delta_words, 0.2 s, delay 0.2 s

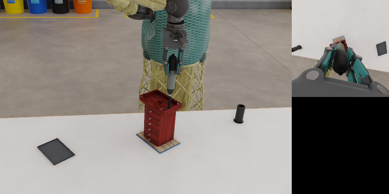R 112 473 1080, 0 100 -1, -100 0 -4, 30. Base. Camera 854, 1 49 87, 100 -3 0

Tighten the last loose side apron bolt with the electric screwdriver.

R left 1 up 6 tipaway 0 close 30 B500500500
